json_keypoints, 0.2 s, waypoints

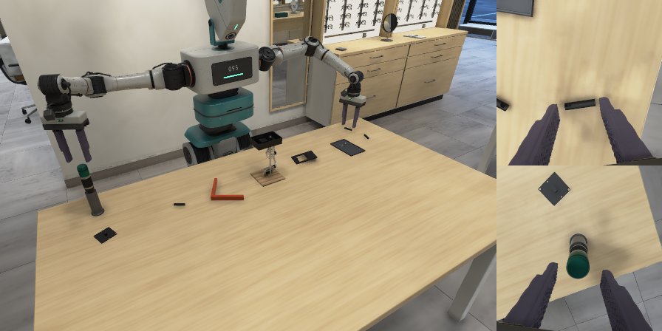R 216 -685 244, 0 -1 -100, -57 -82 1, 56. L 299 639 37, 0 0 -100, -97 -22 0, 53. Base. Camera 1342 -708 784, -71 46 -53, 56 83 -3
{"right": {"points": [216.7, -684.0, 363.8, 238.0, -653.4, 243.5, 194.7, -716.1, 244.1]}, "left": {"points": [298.5, 639.0, 156.7, 263.4, 630.7, 36.6, 334.3, 647.1, 36.8]}, "base": [0.0, 0.0, 0.000]}

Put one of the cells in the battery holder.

{"right": {"points": [217.0, -684.2, 362.8, 238.0, -653.3, 242.5, 194.8, -716.1, 243.1]}, "left": {"points": [298.1, 639.0, 133.3, 262.0, 631.1, 13.5, 333.0, 646.9, 13.1]}, "base": [0.1, 0.0, 0.000]}
